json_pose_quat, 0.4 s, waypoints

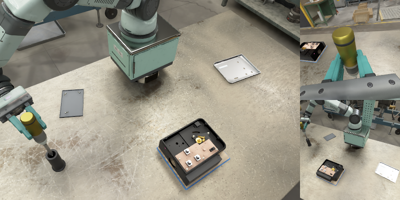R 256 -537 265, 91 24 -34, 26 -97 0, 33. Camera 662 -489 829, -46 40 -80, 57 82 8
{"arm": {"position": [0.256, -0.537, 0.265], "rotation": [0.074, -0.812, -0.107, -0.569], "gripper": 0.033}}

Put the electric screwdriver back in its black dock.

{"arm": {"position": [0.255, -0.537, 0.256], "rotation": [0.074, -0.812, -0.106, -0.570], "gripper": 0.000}}
